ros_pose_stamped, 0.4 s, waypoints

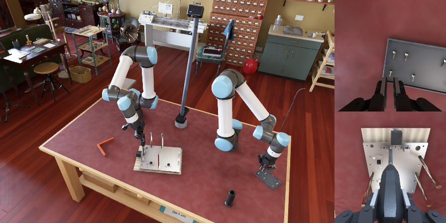R 476 -90 232, -11 32 -94, -94 -34 0, 32. L 234 677 69, 2 -14 -99, 43 89 -12, 10. Camera 1371 488 1252, -72 -33 -61, -42 91 2
right_pose: {position: {x: 0.4762, y: -0.0897, z: 0.2324}, orientation: {x: -0.806, y: 0.566, z: 0.140, w: 0.101}}
right_gripper: {position: 0.0319}
left_pose: {position: {x: 0.2342, y: 0.6771, z: 0.0689}, orientation: {x: 0.220, y: 0.973, z: -0.066, w: 0.023}}
left_gripper: {position: 0.0100}

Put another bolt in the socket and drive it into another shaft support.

right_pose: {position: {x: 0.4763, y: -0.0899, z: 0.2335}, orientation: {x: -0.806, y: 0.566, z: 0.140, w: 0.103}}
right_gripper: {position: 0.0223}
left_pose: {position: {x: 0.2254, y: 0.7045, z: 0.0470}, orientation: {x: 0.260, y: 0.966, z: -0.001, w: 0.001}}
